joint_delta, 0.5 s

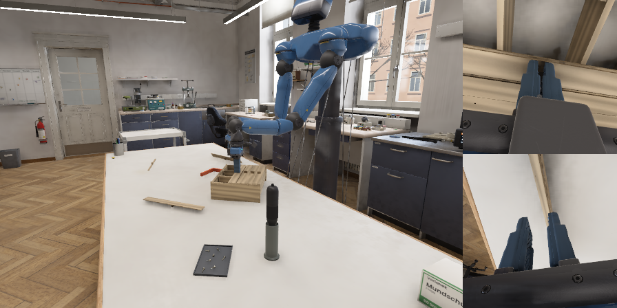R joints 10 -1 102 -23 -99 53, 413 -364 93, -6 -38 -92, 92 34 -20, 22. L joints -6 28 67 0 -96 -29, 598 162 104, -1 1 -100, -57 -82 0, 7. Torso joints 733. Base. Camera 1129 1381 501, -37 -90 -23, -92 38 -2

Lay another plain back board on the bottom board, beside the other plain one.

L504491513502495496493 B500500500
